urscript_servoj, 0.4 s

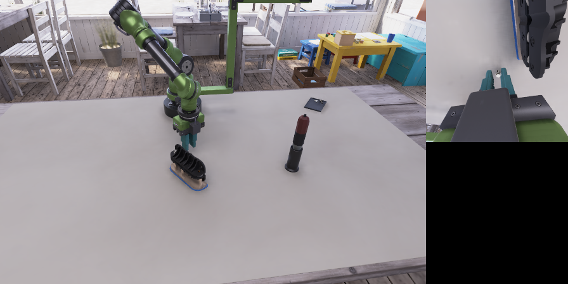R joints 53 43 69 123 -69 68 -2, 324 9 45, -8 -4 -100, 51 -86 -1, 19. Camera 1067 -12 604, -80 11 -60, 13 99 1
servoj([0.9227, 0.7513, 1.2037, 2.1474, -1.2116, 1.1810, -0.0380])
rq_move(203)

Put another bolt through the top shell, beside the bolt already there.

servoj([0.9000, 0.7636, 1.1739, 2.1573, -1.2373, 1.1517, -0.0085])
